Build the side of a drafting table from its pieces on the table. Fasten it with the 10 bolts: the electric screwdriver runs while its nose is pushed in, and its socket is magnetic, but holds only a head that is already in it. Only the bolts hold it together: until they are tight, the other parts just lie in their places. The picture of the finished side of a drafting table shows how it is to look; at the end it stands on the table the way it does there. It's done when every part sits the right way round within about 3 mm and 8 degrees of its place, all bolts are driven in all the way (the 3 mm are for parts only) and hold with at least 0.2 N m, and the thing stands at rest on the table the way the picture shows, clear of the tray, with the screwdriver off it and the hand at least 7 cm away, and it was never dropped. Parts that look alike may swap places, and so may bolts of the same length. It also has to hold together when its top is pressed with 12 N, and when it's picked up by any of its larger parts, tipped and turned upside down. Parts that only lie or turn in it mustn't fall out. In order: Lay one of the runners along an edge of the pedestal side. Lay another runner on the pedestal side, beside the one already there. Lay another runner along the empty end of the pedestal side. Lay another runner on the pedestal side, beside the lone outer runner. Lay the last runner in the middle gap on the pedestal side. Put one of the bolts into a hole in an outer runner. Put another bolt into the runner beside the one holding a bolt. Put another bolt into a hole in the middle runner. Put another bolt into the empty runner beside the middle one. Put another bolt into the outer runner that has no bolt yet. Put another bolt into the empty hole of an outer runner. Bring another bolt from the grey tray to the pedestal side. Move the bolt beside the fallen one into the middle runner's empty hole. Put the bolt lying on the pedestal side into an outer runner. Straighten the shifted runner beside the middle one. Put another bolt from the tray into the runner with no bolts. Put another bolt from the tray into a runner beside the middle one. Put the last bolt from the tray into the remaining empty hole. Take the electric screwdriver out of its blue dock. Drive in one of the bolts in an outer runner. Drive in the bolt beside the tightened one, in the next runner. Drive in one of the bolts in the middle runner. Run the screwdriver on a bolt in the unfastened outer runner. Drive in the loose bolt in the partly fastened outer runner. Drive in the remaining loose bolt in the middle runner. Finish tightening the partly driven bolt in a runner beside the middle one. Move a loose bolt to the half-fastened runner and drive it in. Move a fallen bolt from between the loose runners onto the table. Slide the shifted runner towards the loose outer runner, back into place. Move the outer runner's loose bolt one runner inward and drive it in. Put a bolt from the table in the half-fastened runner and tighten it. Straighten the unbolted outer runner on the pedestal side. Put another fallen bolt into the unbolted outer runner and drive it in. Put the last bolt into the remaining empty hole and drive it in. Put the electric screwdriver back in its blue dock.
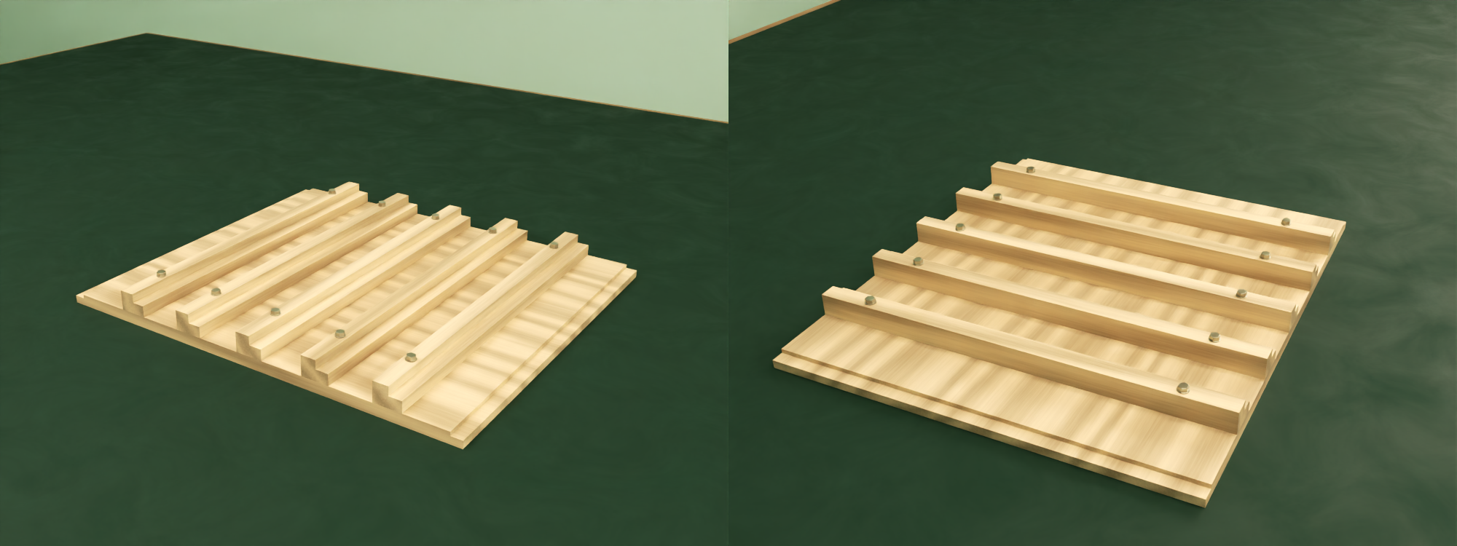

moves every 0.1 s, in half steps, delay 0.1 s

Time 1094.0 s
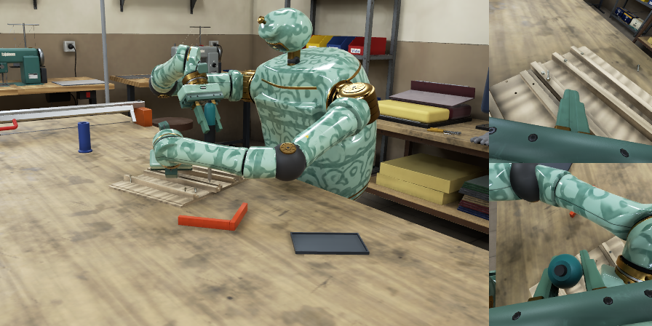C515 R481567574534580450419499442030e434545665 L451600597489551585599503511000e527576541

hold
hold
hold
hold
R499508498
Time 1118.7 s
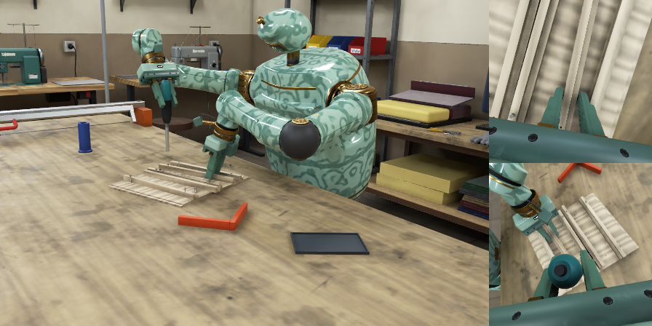C515 R446557612535580451419499442030e431541706 L480604598473595514550502586020e533560530

L501498502500500500496
hold
hold
hold
L502498499
hold
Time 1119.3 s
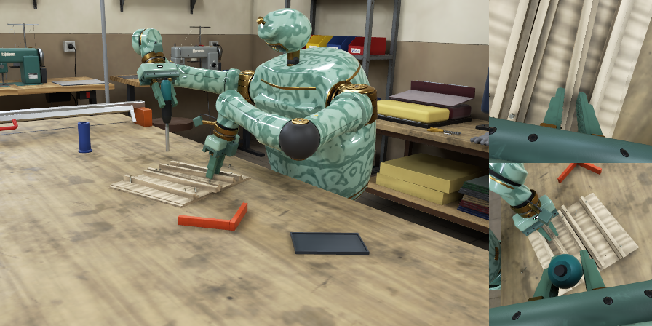C515 R446557612535580451419499442030e431541706 L480603598473595514550501586019e533560531

hold
hold
hold
hold
hold
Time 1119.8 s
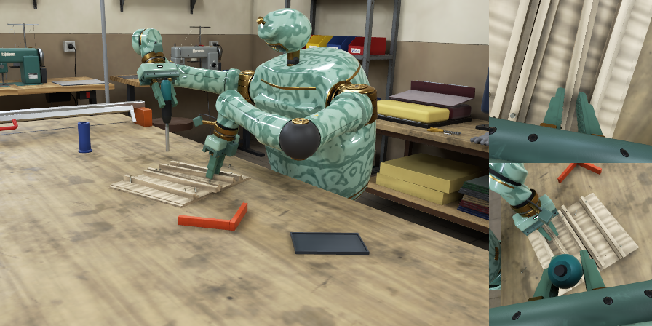C515 R446557612535580451419499442030e431541706 L480603598473595514550501586019e533560530

L501496502
hold
hold
hold
hold
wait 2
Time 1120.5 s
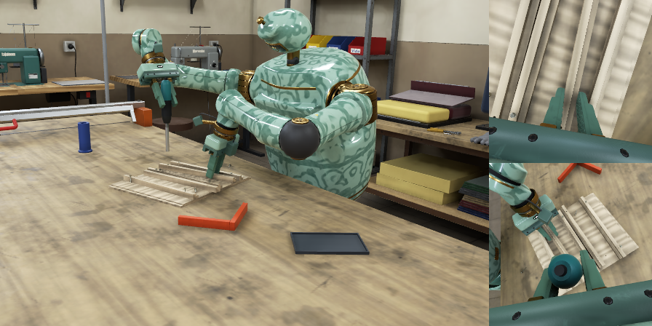C515 R446557612535580451419499442030e431541706 L480603598473595514550501586019e533559531

hold
hold
hold
hold
hold
L500496500
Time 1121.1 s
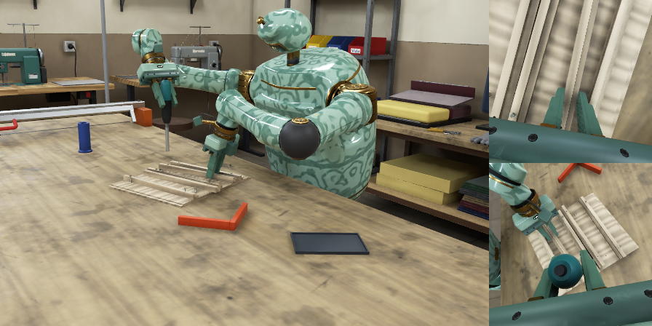C515 R446557612535580451419499442030e431541706 L480603598473595514550501586019e533559531

hold
L501498497500502500500
hold
L501498497501504502500
L499498498
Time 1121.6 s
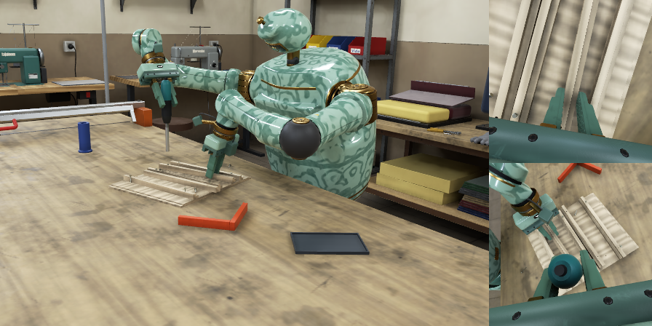C515 R446557612535580451419499442030e431541706 L480603597473595515551501586019e533559530

L499498498498502501500
L499498498498502501500
L499498498500504500500
L501500497
L501500497500502500500
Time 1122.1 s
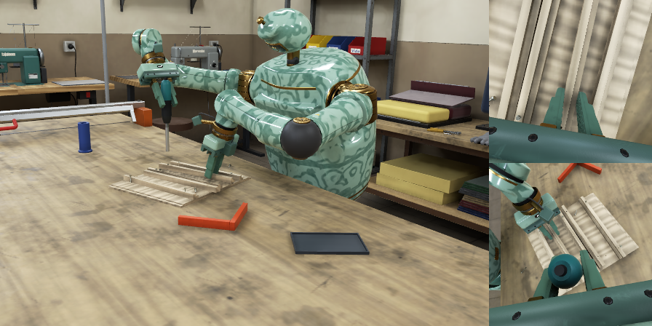C515 R446557612535580451419499442030e431541706 L479603596473595515554502584019e534559530

L501498497500502500500
L498498497500504500500
L498498497
L501498497
L501498497500502500500
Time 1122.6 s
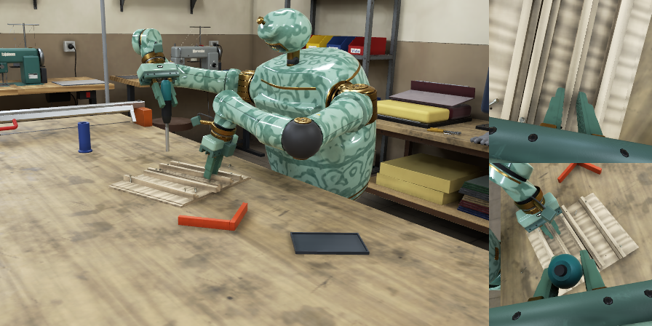C515 R446557612535580451419499442030e431541706 L479603595474595516556501583019e534559530

hold
L499498498500502500500
hold
hold
hold
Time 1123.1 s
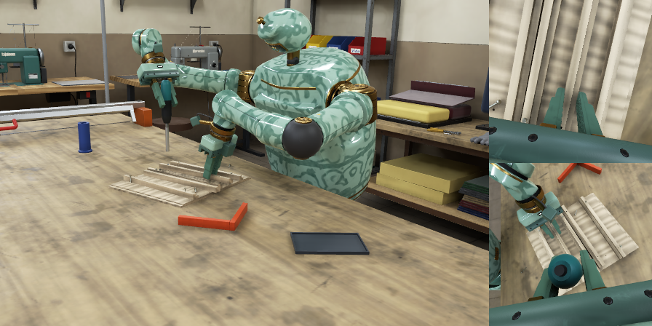C515 R446557612535580451419499442030e431541706 L478603595474595516557501582019e535559529

hold
hold
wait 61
L501500502
L501502502
L501502502
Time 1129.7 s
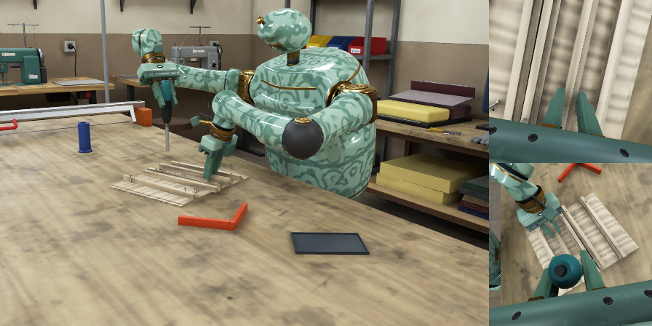C515 R446557612535580451419499442030e431541706 L478603595474595516557501582019e535559529

L503502501
L503502501
L501502502
L501504502
hold
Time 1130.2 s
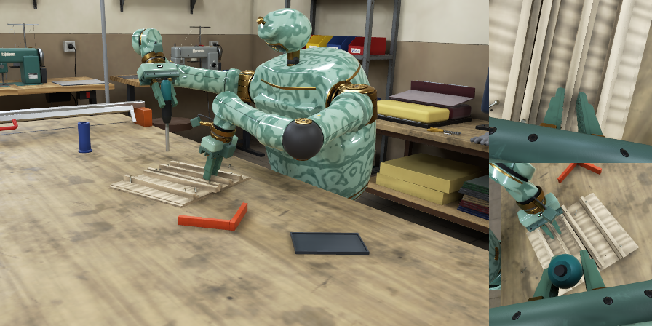C515 R447557612535580451419499442030e431541706 L478604595474595516557502582019e535559529

L501506502
hold
hold
hold
hold
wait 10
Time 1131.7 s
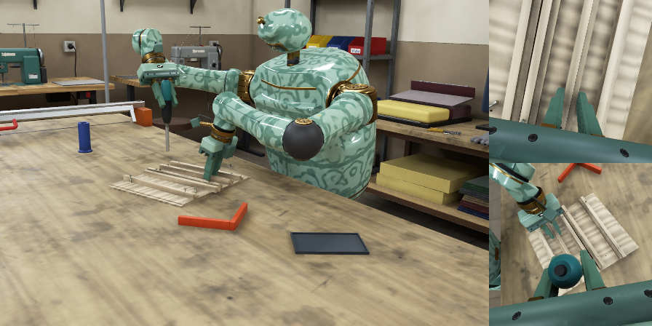C515 R447557612535580451419499442030e431541706 L478604595474595516557502582019e535560529

hold
hold
hold
hold
hold
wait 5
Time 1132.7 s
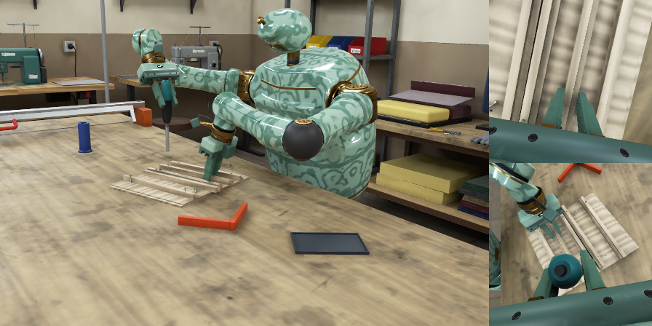C515 R447557612535580451419499442030e431541706 L478604595474595516557502582019e535560529

hold
hold
hold
hold
hold
hold
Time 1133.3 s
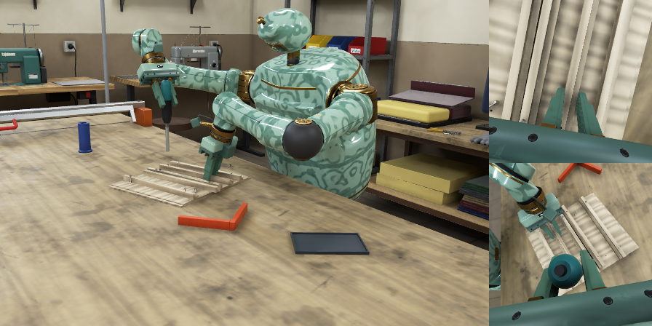C515 R447557612535580451419499442030e431541706 L478604595474595516557502582019e535560529

hold
hold
hold
hold
hold
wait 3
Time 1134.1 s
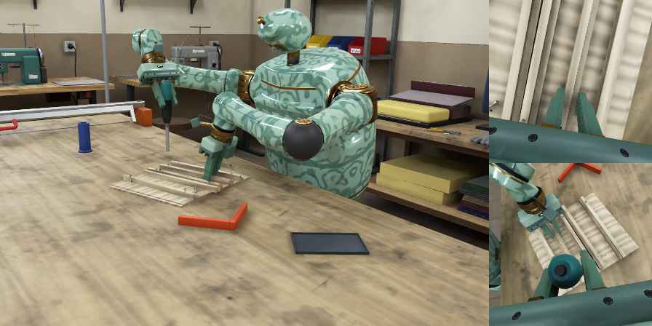C515 R447557612535580451419499442030e431541706 L478604595474595516557502582019e535560529

hold
hold
hold
hold
hold
hold
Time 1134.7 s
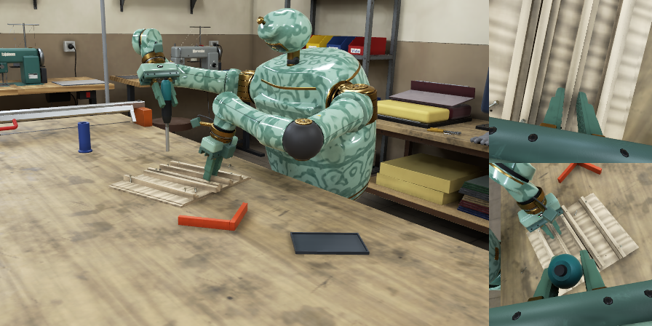C515 R447557612535580451419499442030e431541706 L478604595474595516557502582019e535560529

hold
hold
hold
hold
hold
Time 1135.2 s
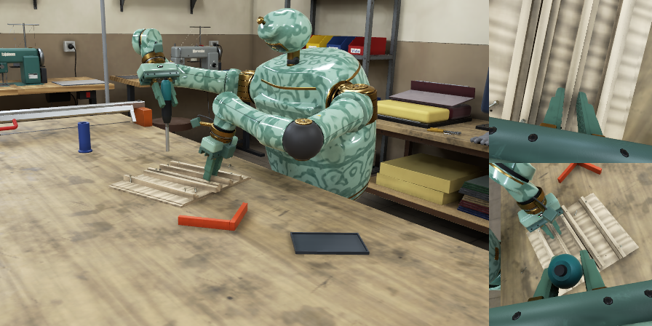C515 R447557612535580451419499442030e431541706 L478604595474595516557502582019e535560529

hold
hold
hold
hold
hold
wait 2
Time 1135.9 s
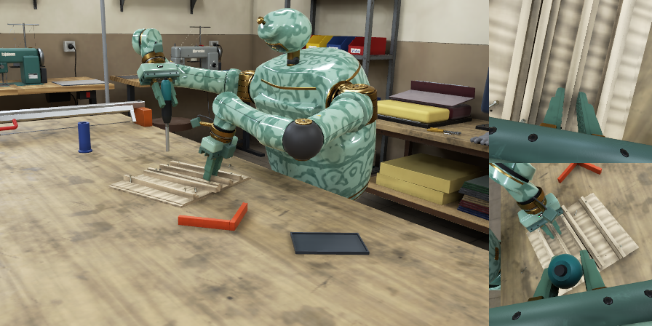C515 R447557612535580451419499442030e431541706 L478604595474595516557502582019e535560529

hold
hold
hold
hold
hold
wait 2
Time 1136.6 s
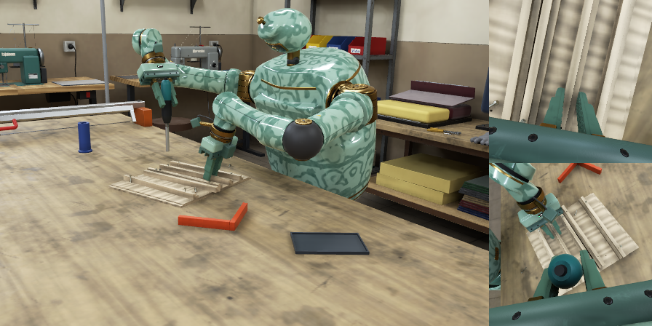C515 R447557612535580451419499442030e431541706 L478604595474595516557502582019e535560529

hold
hold
L500504500500500500490
hold
hold
